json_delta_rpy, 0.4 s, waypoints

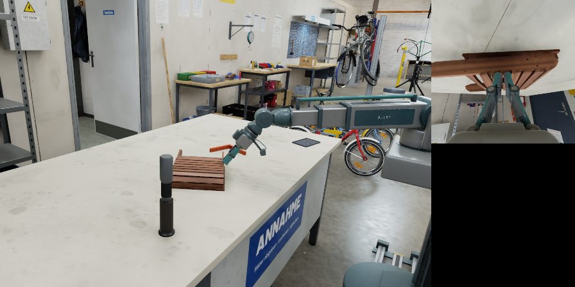R 697 393 75, 50 32 -81, -53 85 1, 6. Base. Camera 84 1434 540, 51 -80 -31, -83 -55 4

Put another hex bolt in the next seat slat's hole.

{"arm": {"position": {"x": -0.6, "y": 1.0, "z": -4.9}, "rotation": {"roll": 0.5, "pitch": -0.1, "yaw": 0.2}, "grip": 0.04}, "base": {"forward": 0.0, "left": 0.4, "turn_left": 0.0}}
